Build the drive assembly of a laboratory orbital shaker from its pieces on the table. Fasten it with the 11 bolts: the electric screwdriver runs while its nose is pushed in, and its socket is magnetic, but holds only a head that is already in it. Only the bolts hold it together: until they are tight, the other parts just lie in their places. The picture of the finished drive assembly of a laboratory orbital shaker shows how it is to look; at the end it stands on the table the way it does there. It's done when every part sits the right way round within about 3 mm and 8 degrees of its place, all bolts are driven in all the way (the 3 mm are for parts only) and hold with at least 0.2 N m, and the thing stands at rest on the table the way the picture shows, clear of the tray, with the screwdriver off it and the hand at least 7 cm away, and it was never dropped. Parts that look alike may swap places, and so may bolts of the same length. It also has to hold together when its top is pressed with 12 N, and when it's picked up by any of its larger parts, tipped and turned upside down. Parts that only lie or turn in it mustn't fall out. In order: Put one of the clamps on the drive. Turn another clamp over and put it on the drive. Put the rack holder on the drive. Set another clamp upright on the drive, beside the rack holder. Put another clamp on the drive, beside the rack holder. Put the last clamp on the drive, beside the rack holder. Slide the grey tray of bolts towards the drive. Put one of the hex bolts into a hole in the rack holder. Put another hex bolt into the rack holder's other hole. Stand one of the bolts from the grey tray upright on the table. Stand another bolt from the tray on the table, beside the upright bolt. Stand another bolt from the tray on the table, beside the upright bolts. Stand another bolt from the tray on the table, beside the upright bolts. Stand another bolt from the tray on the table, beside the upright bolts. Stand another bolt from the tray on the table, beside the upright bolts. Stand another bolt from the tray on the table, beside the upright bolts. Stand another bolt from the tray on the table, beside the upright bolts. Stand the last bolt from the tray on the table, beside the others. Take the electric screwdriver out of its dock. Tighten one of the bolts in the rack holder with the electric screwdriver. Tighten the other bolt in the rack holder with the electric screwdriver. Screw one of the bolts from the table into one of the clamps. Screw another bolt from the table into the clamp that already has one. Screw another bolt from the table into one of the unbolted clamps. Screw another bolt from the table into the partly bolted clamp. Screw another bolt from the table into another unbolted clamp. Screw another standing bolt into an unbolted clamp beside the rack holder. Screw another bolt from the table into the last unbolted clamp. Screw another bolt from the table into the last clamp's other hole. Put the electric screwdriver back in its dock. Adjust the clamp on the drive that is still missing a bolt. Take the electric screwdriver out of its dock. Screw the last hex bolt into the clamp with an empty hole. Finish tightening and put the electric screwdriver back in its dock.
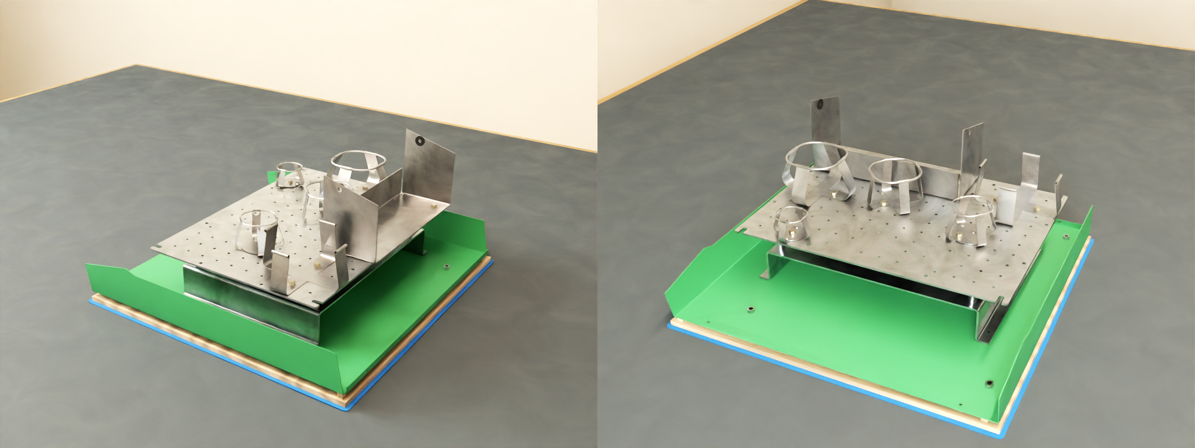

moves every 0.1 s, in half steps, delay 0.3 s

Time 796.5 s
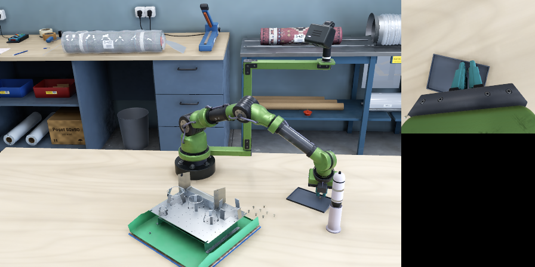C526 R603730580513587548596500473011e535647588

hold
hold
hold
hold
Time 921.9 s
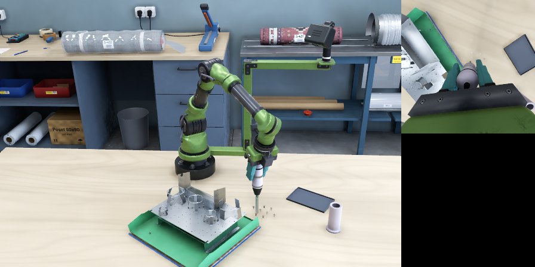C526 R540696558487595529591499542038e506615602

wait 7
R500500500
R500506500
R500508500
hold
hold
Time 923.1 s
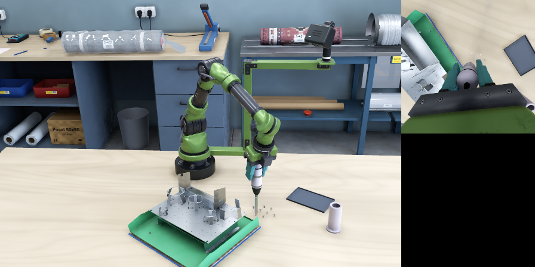C526 R539696559487595529591500542038e506614603

hold
hold
hold
hold
hold
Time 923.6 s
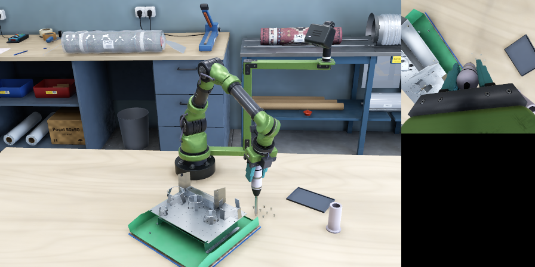C526 R539697559487595529591500542038e506615602

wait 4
R500490500
R500476500
R499452498
R497428495
R492410490500502500500
R487402486500504500500
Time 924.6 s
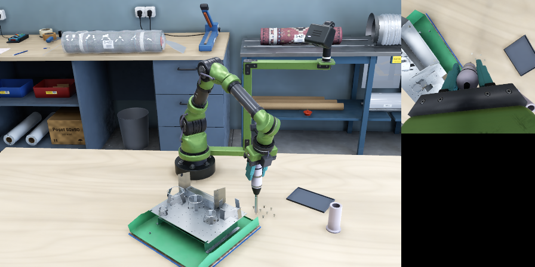C526 R539695559487595529591499542038e506614603

R475410477500508500500
R458426464500510500500
R440452453500514500500
R430476446500518500500
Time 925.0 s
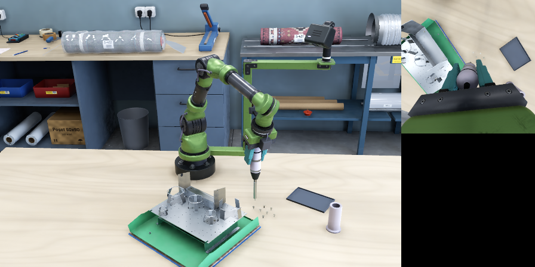C526 R538677557487595530591500541038e504612605

R422492442500518500500
R419498439500518500500
R419500439499518502500
R422500442499518502500
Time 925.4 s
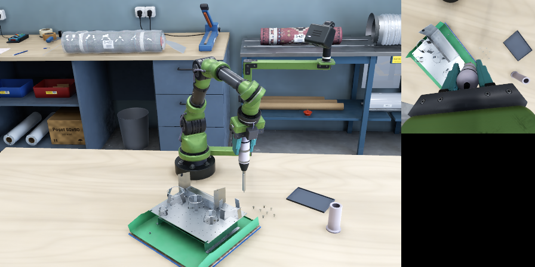C526 R526666548491595531595499531038e501614602

R431504450499516502500
R440512461500514500500
R457522474500510500500
R475528487
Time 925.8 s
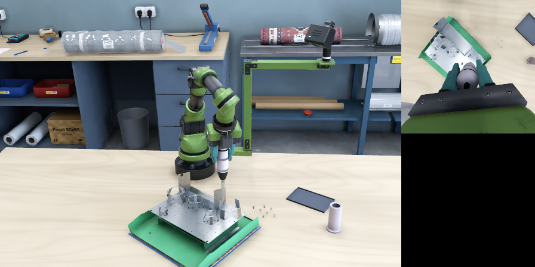C526 R509666535494595532598500518038e496619592

R489522495
R498510499
hold
hold
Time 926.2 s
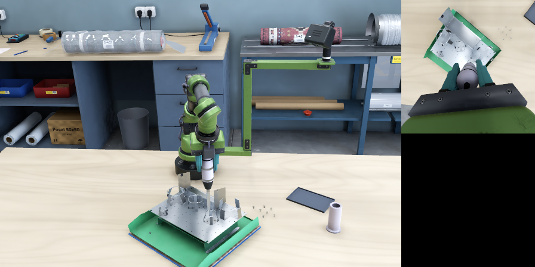C526 R499671529497595533599500511038e493623587

hold
hold
hold
hold
hold
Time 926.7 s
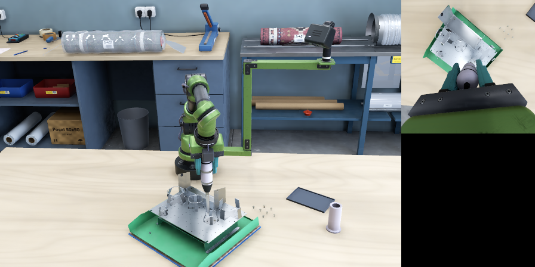C526 R499672529497595532599500511038e493623588

hold
hold
hold
hold
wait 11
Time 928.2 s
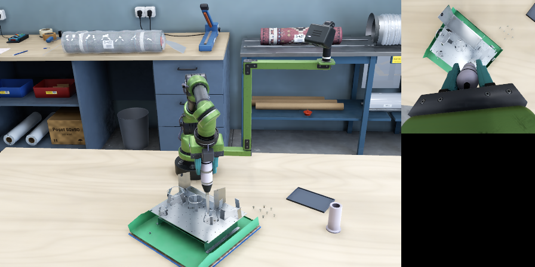C526 R499672529497595532599500511038e493623588

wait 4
R500502500
R499514498
R499524498
R496526499
R496522501
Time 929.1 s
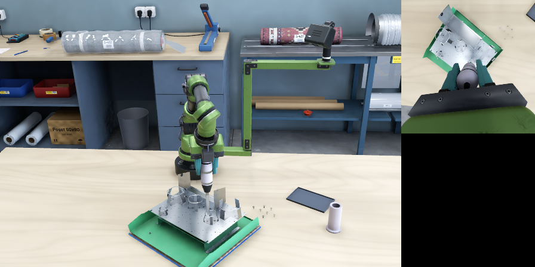C526 R499673529497595532599500511038e493623588

hold
hold
hold
hold
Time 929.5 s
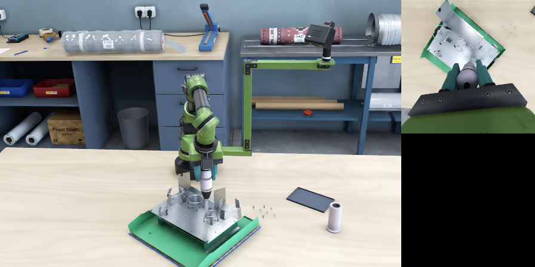C526 R498678529497594533599500511038e492623587

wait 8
R498498499
R496498501499500498500
hold
hold
hold
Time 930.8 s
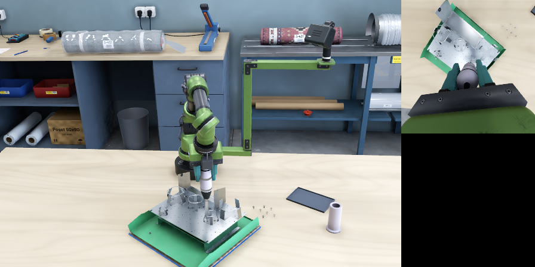C526 R498678529497595532599500511038e492623588

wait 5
R500502500
R500506500
hold
R500500500
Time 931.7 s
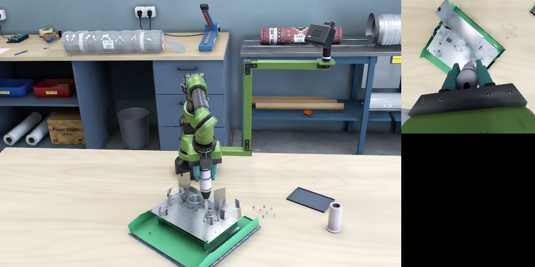C526 R497678529498595532599499511038e492622588

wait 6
R500500500
R500504500
R500504500
R500502500
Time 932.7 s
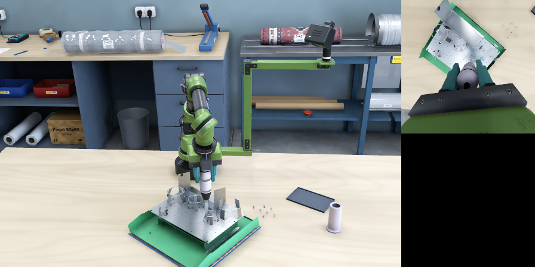C526 R497679529498595532599499511038e492622588

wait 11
R500504500
R500506500
R500508500
R500508500
R500508500
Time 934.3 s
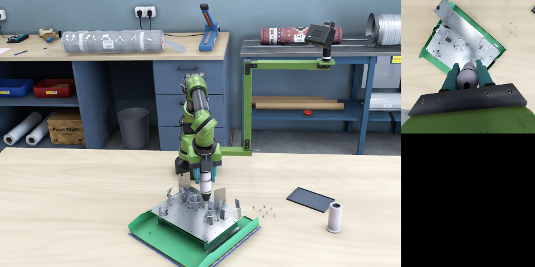C526 R498680529498595532599499511038e492622588

hold
hold
hold
hold
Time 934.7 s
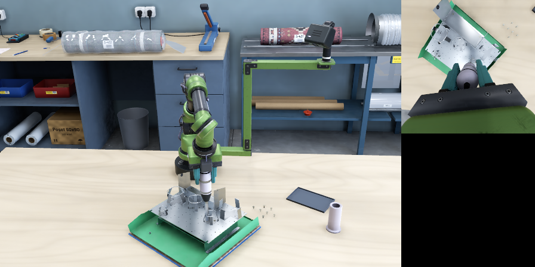C526 R498680529498595532599499511038e492622588

R500508500
hold
hold
hold
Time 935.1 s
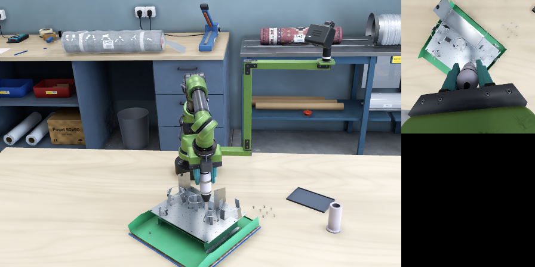C526 R498681529498595532599499511038e492622588

hold
hold
hold
hold
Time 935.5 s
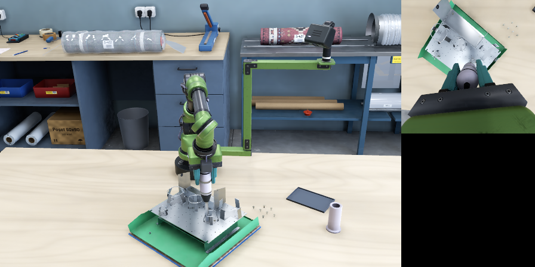C526 R498681529498595532599499511038e492622588

R498506499
hold
R500508500
hold
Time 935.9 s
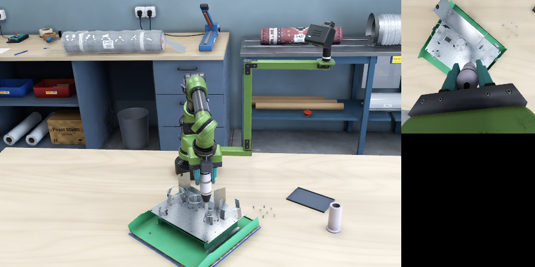C526 R498681529498595532599499511038e492622588

hold
hold
hold
hold
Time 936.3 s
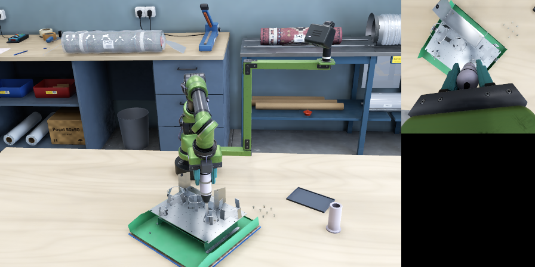C526 R498681529497595532599499511038e492622588

hold
hold
hold
hold
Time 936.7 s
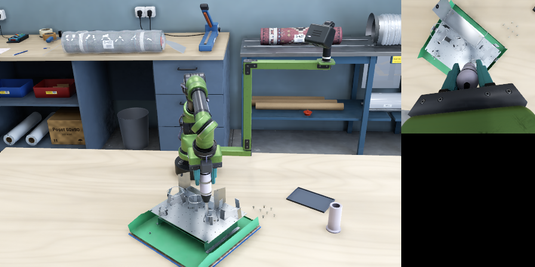C526 R498681529498595532599499511038e492622588

hold
hold
hold
hold
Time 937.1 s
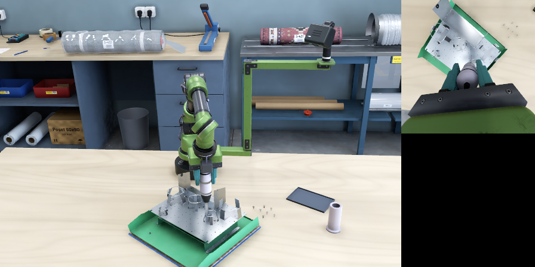C526 R498681529497595532599499511038e492622588

hold
hold
hold
hold
hold
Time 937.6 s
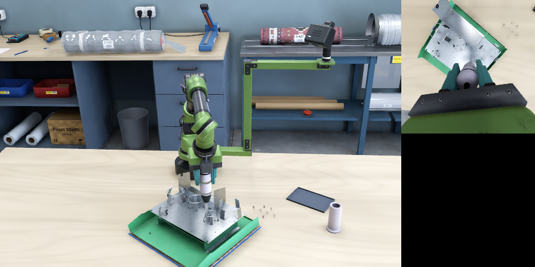C526 R498681529498595532599499511038e492622588

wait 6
R500500500
R500490500
R502472501
R506450502
R505444497
R498454493
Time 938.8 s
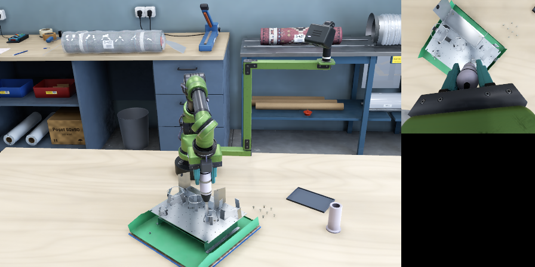C526 R498680529498595532599499511038e492622588

R495472495
hold
hold
hold
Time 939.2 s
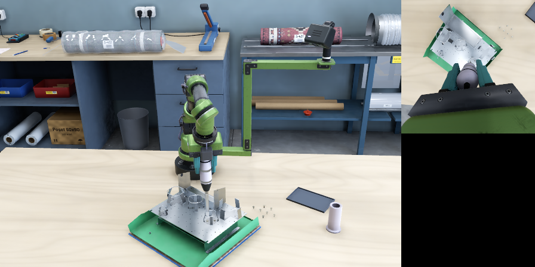C526 R498670528498595532599499511038e492623587

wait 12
R510490503
R523480506500498500500
R546482514500494500500
R567490522500492500500
R583500529500490500500
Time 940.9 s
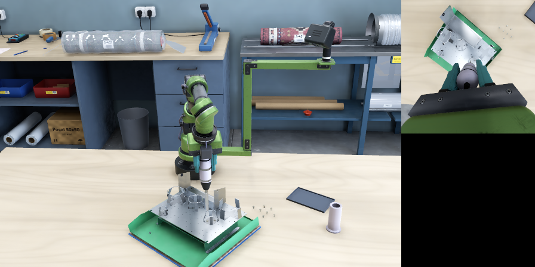C526 R498669528498595532599499511038e492623587

R592512535500490500500
R591526539500490500500
R586538542500492500500
R581542545500492500500
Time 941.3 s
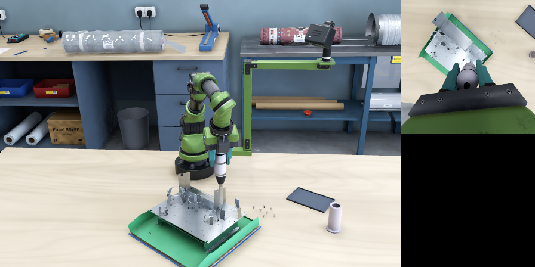C526 R512667532496595532599499516038e497621590

R580544548500490500500
R572544548500490500500
R564542546500492500500
R548550536500494500500
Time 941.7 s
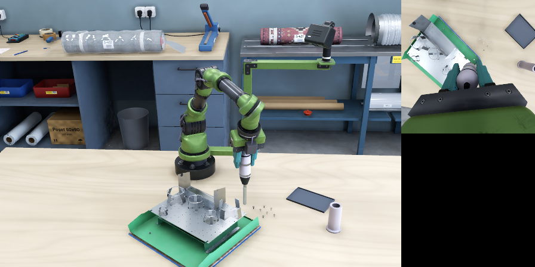C526 R530675541493595531597500523038e504619595

R533560525500496500500
R515556512
R505542503
R500522500
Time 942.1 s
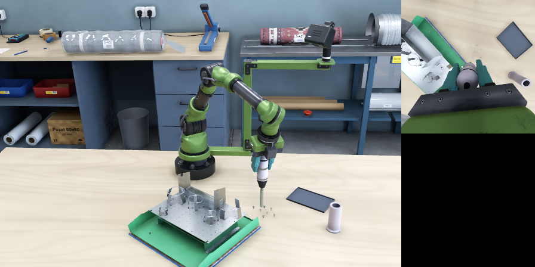C526 R544685551491595531596500529038e508618598

R500508500
hold
hold
hold
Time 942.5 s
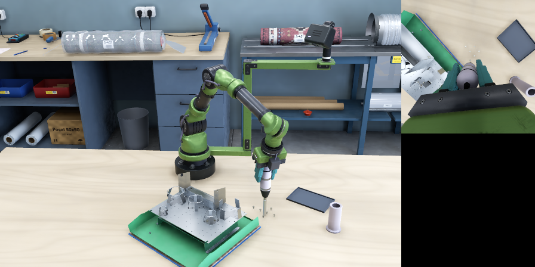C526 R546695553491595531595500530038e510619597

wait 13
R498500506500498500500
R496502514502496501500
R496502514
hold
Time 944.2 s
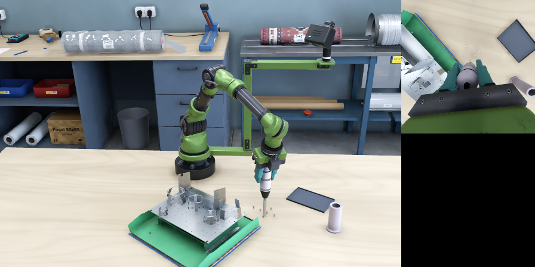C526 R546695553491595531595500530038e510619597

hold
hold
hold
hold
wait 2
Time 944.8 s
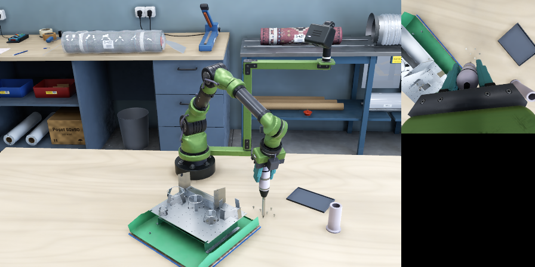C526 R546696555490594531595500531038e509618598

R500500500
R500504500
R500506500
hold
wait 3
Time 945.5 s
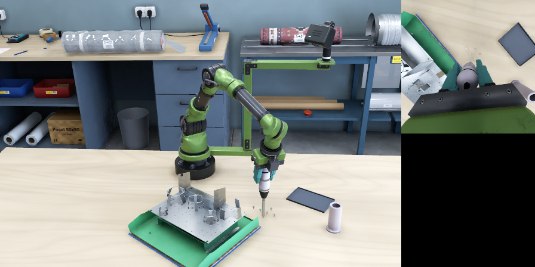C526 R546697555490594531595500531038e509619598

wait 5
R500494500
R500482500
R498466499
R493456494
R483454485
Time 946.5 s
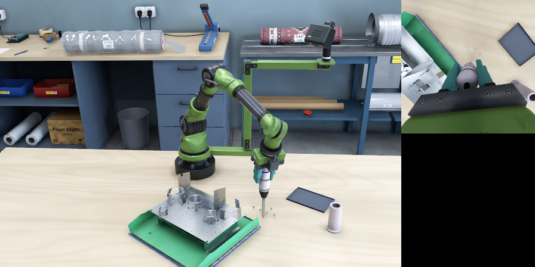C526 R546696555490594531595500531038e509619598

R466452472
R450450462
R438446452
R435444449498502499500
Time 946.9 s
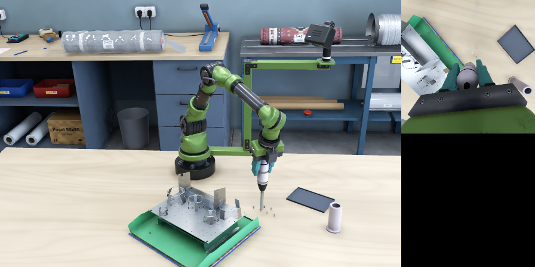C526 R543687553490594531595500531038e508617599

R435444449
R438452452
R449474459
R461496469
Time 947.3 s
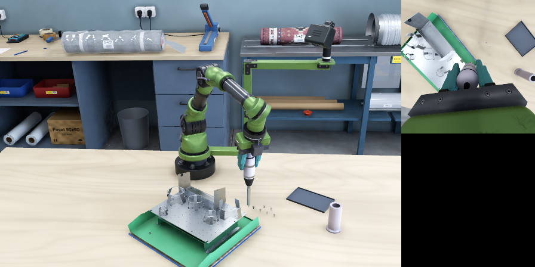C526 R530676543491595531595500530038e504618596

R477516484
R491526494
R500520500
hold
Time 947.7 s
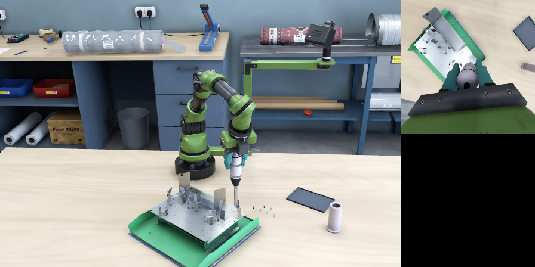C526 R520672535491595531595500530038e501621591

hold
hold
hold
hold
